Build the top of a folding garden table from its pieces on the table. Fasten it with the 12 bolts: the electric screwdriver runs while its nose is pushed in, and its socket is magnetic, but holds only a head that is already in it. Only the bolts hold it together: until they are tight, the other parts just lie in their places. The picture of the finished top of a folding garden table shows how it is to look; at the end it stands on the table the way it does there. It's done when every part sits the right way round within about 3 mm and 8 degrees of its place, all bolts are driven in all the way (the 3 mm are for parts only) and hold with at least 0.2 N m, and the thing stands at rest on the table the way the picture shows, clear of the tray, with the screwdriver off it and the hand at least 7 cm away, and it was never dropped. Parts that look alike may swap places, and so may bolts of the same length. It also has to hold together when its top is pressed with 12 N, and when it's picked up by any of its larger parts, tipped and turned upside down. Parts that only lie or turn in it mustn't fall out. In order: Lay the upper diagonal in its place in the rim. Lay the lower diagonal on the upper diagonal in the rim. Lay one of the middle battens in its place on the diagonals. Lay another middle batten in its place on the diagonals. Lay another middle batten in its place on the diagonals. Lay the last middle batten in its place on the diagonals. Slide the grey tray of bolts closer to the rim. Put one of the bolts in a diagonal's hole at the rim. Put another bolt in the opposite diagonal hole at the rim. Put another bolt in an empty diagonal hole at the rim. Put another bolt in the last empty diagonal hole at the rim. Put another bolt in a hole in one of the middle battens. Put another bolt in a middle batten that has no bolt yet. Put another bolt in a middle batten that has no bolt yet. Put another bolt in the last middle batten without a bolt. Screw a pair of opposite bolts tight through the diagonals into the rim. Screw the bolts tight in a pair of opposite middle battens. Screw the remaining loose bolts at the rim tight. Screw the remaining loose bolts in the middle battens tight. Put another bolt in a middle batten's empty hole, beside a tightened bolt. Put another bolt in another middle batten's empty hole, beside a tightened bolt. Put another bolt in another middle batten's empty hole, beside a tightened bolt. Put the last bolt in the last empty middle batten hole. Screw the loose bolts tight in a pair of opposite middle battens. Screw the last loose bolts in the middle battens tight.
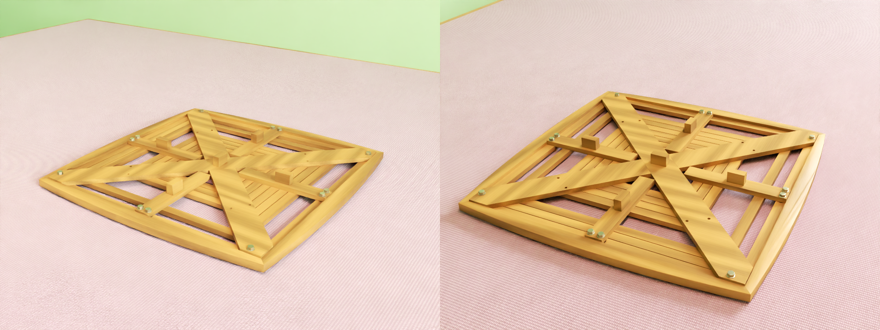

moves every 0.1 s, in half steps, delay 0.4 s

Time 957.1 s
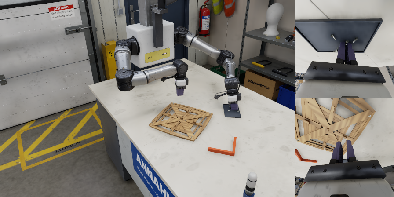C530 R541686577501600500495500600013e461646555 L628721579520598493537499593002e631667663

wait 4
L502496502
L502490502
L500484500
L500482498
R500500500 L500486498
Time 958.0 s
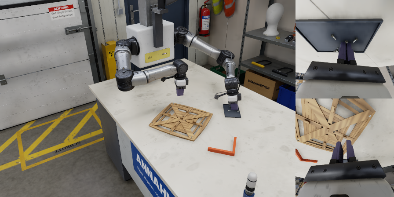C530 R541686577501600500495500600013e461646555 L628721579520598494537499593002e631667663

hold
hold
hold
hold
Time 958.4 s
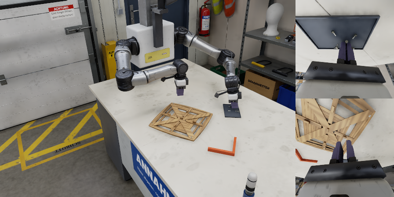C530 R541686577501600500495500600013e461646555 L628717579520598494537498593002e632666664

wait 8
L500494500
L500484500
R506500500 L496472500498498508500
R518500500 L488462500494492520500
R540500501 L478464502493486534500
R564500505 L468474502491482548500
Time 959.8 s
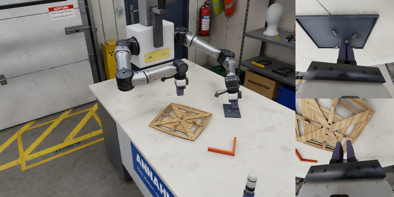C530 R541686577501600500495500600013e461646555 L628716579520598494537498593002e632665664

R580500507 L462482503493478558500
R582500505 L462484503495478562500e502518518
R578502505 L460486503497478562500
R570504505 L460484503499480562500
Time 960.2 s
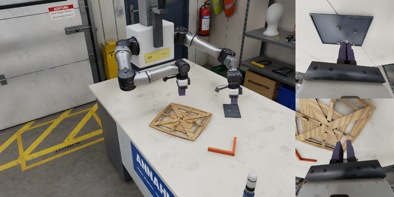C530 R545686577501600500495500600013e465646556 L625710579506599491531507595002e633664665

R558504505 L460482503503482564500
R550506503 L462482503507482564500
R544506503 L460480503509484564500
R542506503 L460480505511488564500
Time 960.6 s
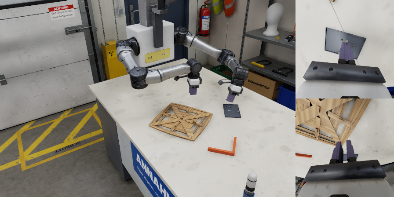C530 R563687578501600501495499600013e482646560 L616705580464592485508519598000e633669669

R544506503 L462482503511490558500
R546506503 L462486499509494544500
R544506503 L462490497504496526500
R538508501 L460496493502498512500
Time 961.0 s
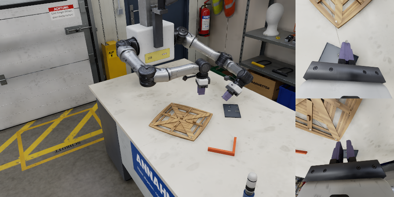C530 R576688579501600500495500600013e495646565 L607700580423561481484511598000e629678671

R532508502 L466500493
R522508502 L476500494e498498498
R514508502 L486498496
R508506500
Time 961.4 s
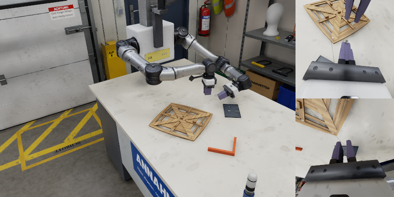C530 R584689580501600501495499600013e502646569 L600697580410540480478500598000e626683671

R504504500
hold
hold
hold
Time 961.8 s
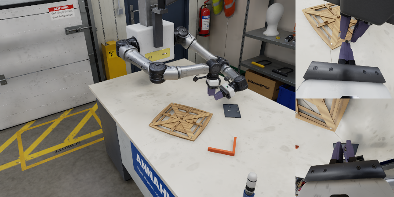C530 R590691580501600500495500600013e507646573 L594697579410538480478499598000e625683670

hold
hold
hold
hold
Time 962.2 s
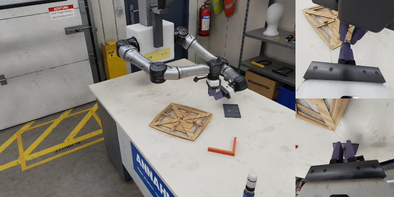C530 R590691580501600500495500600013e508646573 L594697579410538480478499598000e625683670

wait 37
R500500500500500500487
hold
hold
hold
hold
hold
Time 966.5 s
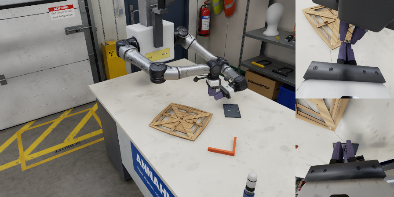C530 R590691580501600500495500600013e508646573 L594697579410538480478499598002e625683670

hold
hold
L500500500500500500514
L500500500500500500511
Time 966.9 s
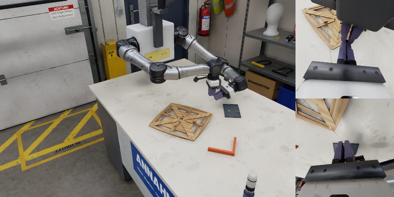C530 R590691580501600500495500600004e508646573 L594697579410538480478499598001e625683670

hold
R500500500
hold
hold
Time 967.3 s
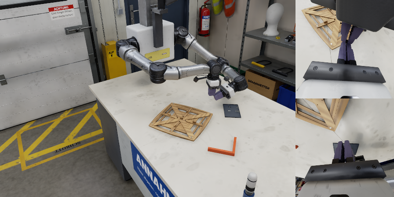C530 R590691580501600500495500600004e508646573 L594697579410538480479500598001e625683670

hold
R498498500 L504502500
R494492500 L510506502
R484490500 L520508506
R472494500 L534510507
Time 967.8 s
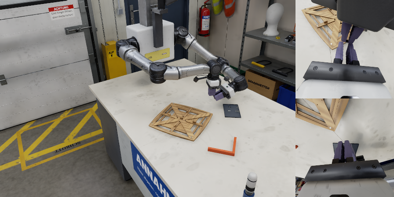C530 R590691580501600500495500600004e508646573 L594697579410538480478499598012e625683670

R454508503 L550508511
R438524507 L564502517502500500510
R428538511 L566500515512496498500
R422544513 L556500509526490496500
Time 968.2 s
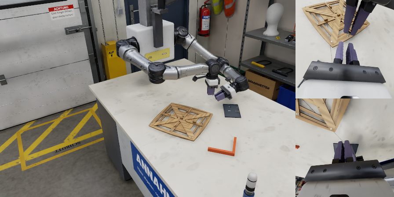C530 R588690580501600500495500600004e506646572 L597698580410538480479499598012e625683671

R422546513 L536504501542484491500
R424548513 L520508496554478489500
R438548511 L512508494560474487500
R456548507 L510506494562470485500e512466486
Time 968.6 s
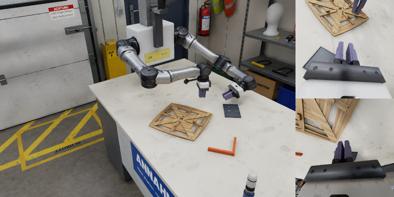C530 R574696582501600500495500600004e495649565 L611699583411540481476493597013e628680671

R478544502 L512506492562466483500
R494536500 L514508492560462481500
R500526500 L510508492556460481500
R500516500 L510508492552460481500
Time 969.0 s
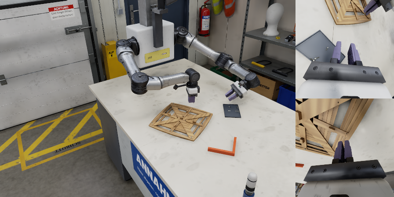C530 R559706585501600500495500600004e481656561 L615701582418555486458459581022e630674668

L510508492550456479500
R500502498 L512506492550454477500
L512506492548450477500
R500500500 L512506492546448475500
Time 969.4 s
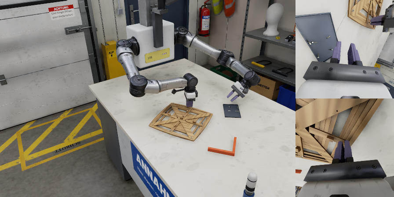C530 R557714585501600500495500600004e478660562 L618703580431572492432439541022e631668665

L512506494542448473500e498474480
L512506494538448473500
L512506492534446472500
L512506492532444470500
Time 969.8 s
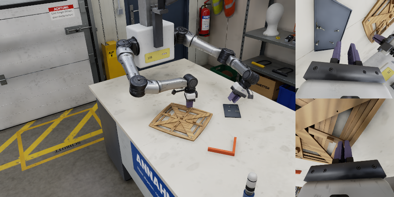C530 R557714585501600500495500600004e478661562 L621705578446584498416447491022e631663661

L510506492528446472500
L510512494524450474500
L508522496516462478500
L504534498510478486500
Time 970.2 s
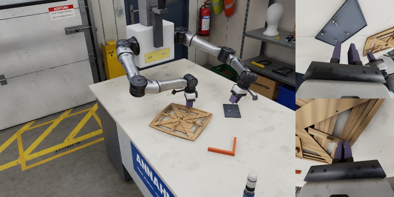C530 R557714585501600500495500600004e478661562 L624706577466594505421474445022e630658656

L502534500504490494500
L500526500
L500514500500500500500
L500506500
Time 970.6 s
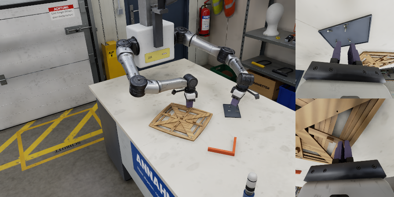C530 R557714585501600500495500600004e478661562 L626710576481598511441497419022e628657652

hold
hold
hold
hold
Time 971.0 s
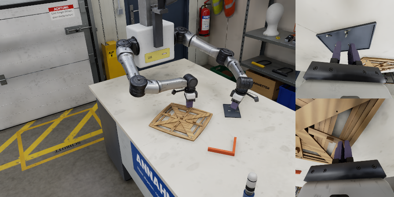C530 R557714585501600500495500600004e478661562 L626715576482598511443499418022e626659651

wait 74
L500500500500500500487
R500502500 L500504500500498500500
R500504498 L500510500
R500504498 L500516500500498500500
R500504498 L502520498500496500500e496502496
L502518498
R500502500 L502514498
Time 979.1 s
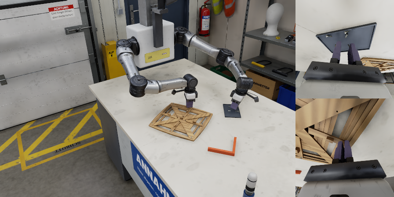C530 R557714585501600500495500600004e478661562 L626715576482598511444499417019e626660651

R500502502 L500512500
R498504502 L498508500
L498504500
R500504500 L500502500500500500492
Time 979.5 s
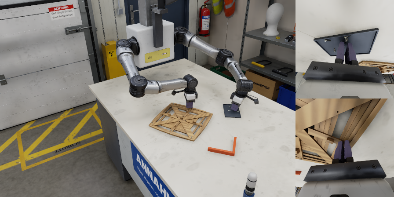C530 R557715585501600500495500600004e478661562 L627719576481598511445499416008e625661651

hold
hold
hold
hold
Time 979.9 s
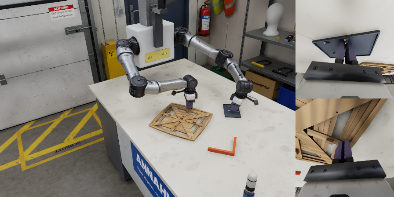C530 R557716585501600500495500600004e478661562 L627721576481598511445499416008e624661650

hold
hold
hold
hold
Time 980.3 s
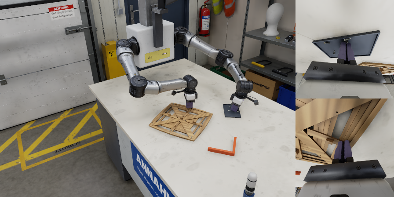C530 R557716585501600500495500600004e478661562 L627721576481598511445499416002e624661650

hold
hold
L500496500
L500490500
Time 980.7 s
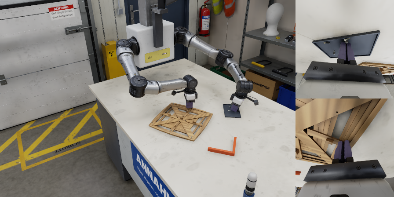C530 R557716585501600500495500600004e478661562 L627721576481598511445499416002e624661650

L500484500
L500484500
L500488500
hold
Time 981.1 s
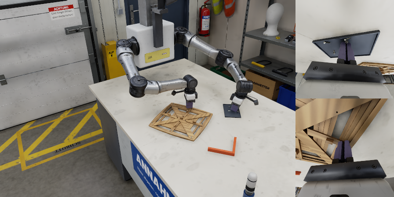C530 R557716585501600500495500600004e478661562 L627720576481598511445499416002e625661650

hold
hold
hold
hold
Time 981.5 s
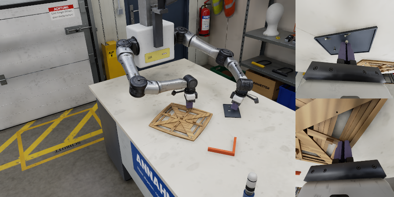C530 R557716585501600500495500600004e478661562 L627717576481598511445499416002e625660651

hold
hold
hold
hold
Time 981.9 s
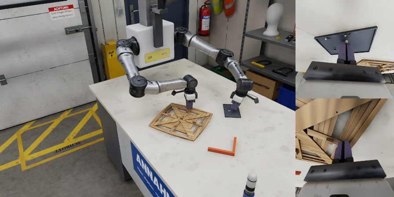C530 R557716585501600500495500600004e478661562 L627717576481598511445499416002e625660651

hold
hold
hold
hold
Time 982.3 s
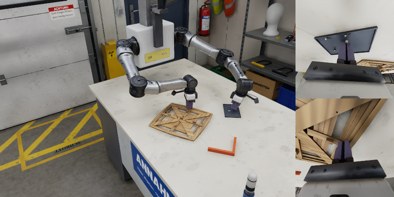C530 R557716585501600500495500600004e478661562 L627717576481598511445499416002e625660651

hold
hold
hold
hold
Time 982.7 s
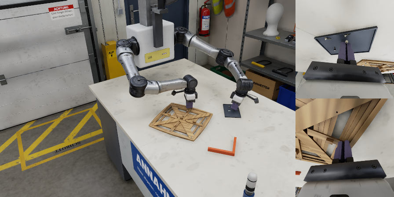C530 R557716585501600500495500600004e478661562 L627717576481598511445499416002e625660651

hold
R502504498
hold
R502502498
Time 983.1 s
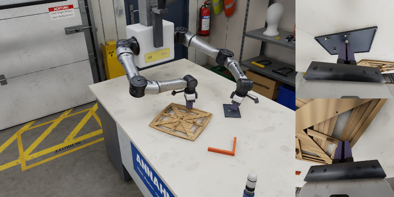C530 R557716585501600500495500600004e478661562 L627717576481598511445499416002e625660651

R500502498
hold
R498502498
hold
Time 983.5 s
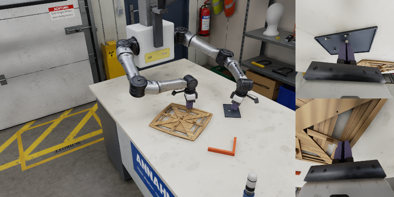C530 R557716585501600501495499600004e478661562 L627718576481598511445499416002e625660651

R496504500
R498504502
hold
R500502502
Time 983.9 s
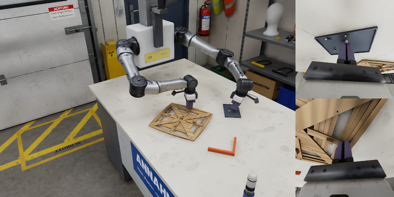C530 R557716585501600501495500600004e478661562 L627717576481598511445499416002e625660651

hold
R502502502
R502502500
R500504500
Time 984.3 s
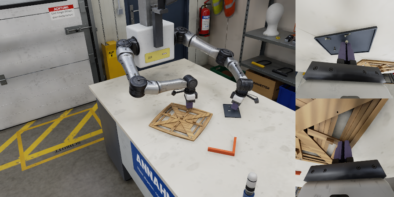C530 R557716585501600500495500600004e477661562 L627717576481598511445499416002e625660651

hold
R500506500
hold
hold
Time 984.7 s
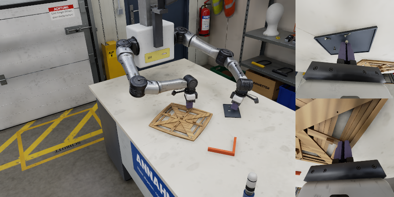C530 R557716585501600500495500600004e478661562 L626718576481598511445499416002e625660651

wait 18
R500504500
R500502502
R500498502
R500494502
R500490500
hold
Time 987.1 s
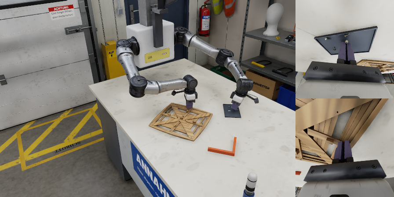C530 R557716585501600500495500600004e478661562 L627717576481598511445499416002e625660651

R500496500
hold
hold
R500500500
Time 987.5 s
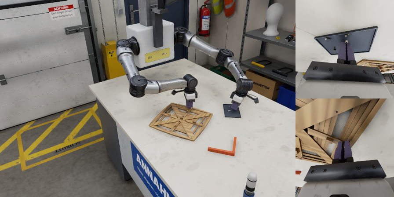C530 R557714585501600500495500600004e478661562 L627717576481598511445499416002e625660651

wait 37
R500504498
R500508498
R500508500
R500504500
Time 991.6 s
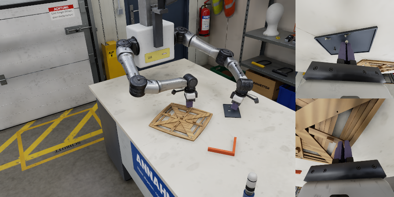C530 R557714585501600500495500600004e478661562 L627717576481598511445499416002e625660651

R500502500
R498502500
R498502500
R500502500
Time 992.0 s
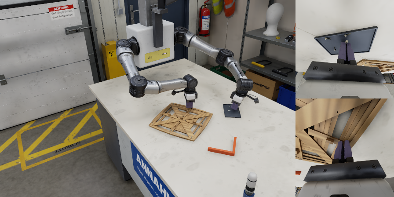C530 R557715585501600500495500600004e478661562 L627717576481598511445499416002e625660651

R500504500
hold
R500502500
hold
